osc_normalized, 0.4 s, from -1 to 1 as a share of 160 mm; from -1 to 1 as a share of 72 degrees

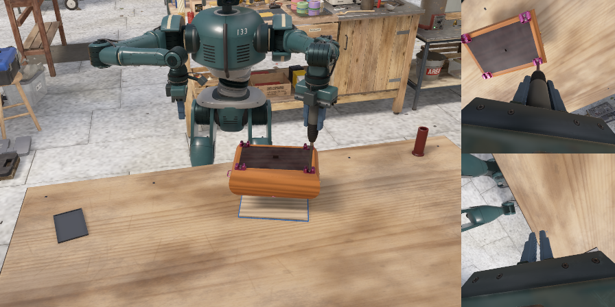R 391 -140 272, 0 0 -100, 100 8 0, 8. L 617 289 361, -1 0 -100, 53 85 -1, 32. Base. Camera 1807 141 994, -85 -7 -53, -7 100 -3

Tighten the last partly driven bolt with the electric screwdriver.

[0.000, 0.000, 0.000, 0.000, 0.000, 0.000, 0.84, 0.003, 0.000, -0.002, 0.000, 0.000, 0.000, 1.00, 0.000, 0.000, 0.000]
